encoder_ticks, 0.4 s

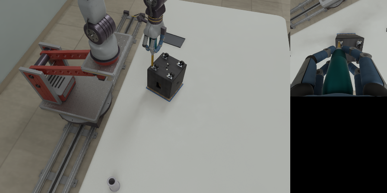R joints 17 -9 126 -1 63 -86, 612 -102 312, -1 -3 -100, 35 93 -3, 13, tips 19 -14 146, 18 15 146, -18 5 143, -18 -5 142. Torso joints 355. Base. Camera 764 -795 1001, -14 52 -84, 96 27 0
2244,1949,3481,2032,2764,1074,13,19,-14,146,18,15,146,-18,5,143,-18,-5,142,355,0,0,2048

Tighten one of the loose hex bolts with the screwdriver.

2245,1955,3491,2032,2748,1074,1,19,8,135,22,-16,129,-18,-16,130,-18,16,131,355,0,0,2048
